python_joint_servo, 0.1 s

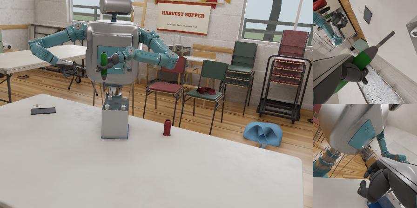R joints 53 61 -56 103 -53 79 96, 355 -205 994, -10 33 -94, -39 86 34, 3, tips 18 34 106, 19 60 108, 6 43 74. L joints 66 38 -68 112 30 -33 -51, 575 32 1108, 97 -16 -20, 19 97 17, 0, tips 18 -62 117, 21 -68 124, 5 -38 120. Torso joints 350. Base. Camera 2082 377 1459, -94 -2 -33, -4 100 7
right.servo_j([0.925, 1.068, -0.970, 1.804, -0.934, 1.372, 1.670])
right.gripper.move(0.003)
right.move_thumb(0.018, 0.034, 0.106)
right.move_index(0.019, 0.060, 0.108)
right.move_middle(0.006, 0.043, 0.074)
left.servo_j([1.157, 0.665, -1.189, 1.963, 0.532, -0.576, -0.891])
left.gripper.move(0.000)
left.move_thumb(0.018, -0.062, 0.117)
left.move_index(0.021, -0.068, 0.124)
left.move_middle(0.005, -0.038, 0.120)
torso.move(0.350)
base.move(0.000, 0.000, 0.000)

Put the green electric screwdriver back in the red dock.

right.servo_j([0.925, 1.068, -0.970, 1.806, -0.934, 1.371, 1.672])
right.move_thumb(0.018, 0.033, 0.106)
right.move_index(0.019, 0.061, 0.108)
right.move_middle(0.006, 0.043, 0.075)
left.servo_j([1.164, 0.669, -1.192, 1.965, 0.547, -0.575, -0.894])
left.move_thumb(0.023, -0.078, 0.107)
left.move_index(0.021, -0.051, 0.119)
left.move_middle(0.005, -0.033, 0.117)
base.move(-0.022, 0.025, -0.108)
